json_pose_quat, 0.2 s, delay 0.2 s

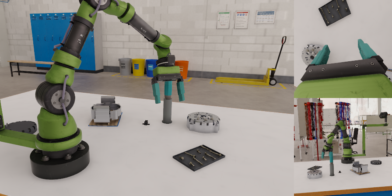R 301 -267 157, -29 -24 -93, -64 77 0, 90. Camera -504 -452 383, 91 31 -26, 33 -94 1
{"arm": {"position": [0.301, -0.267, 0.157], "rotation": [0.179, 0.336, -0.922, 0.064], "gripper": 0.090}}

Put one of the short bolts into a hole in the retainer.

{"arm": {"position": [0.273, -0.346, 0.173], "rotation": [0.232, 0.198, -0.951, 0.050]}}
